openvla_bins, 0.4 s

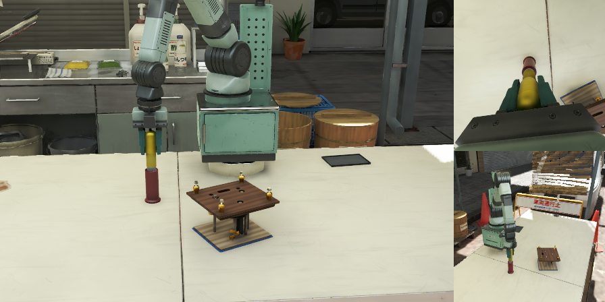R -220 -4 1651, -2 95 32, 100 -2 9, 35. Camera 707, 1 -94 -33

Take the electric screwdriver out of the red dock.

128 108 122 128 128 128 0
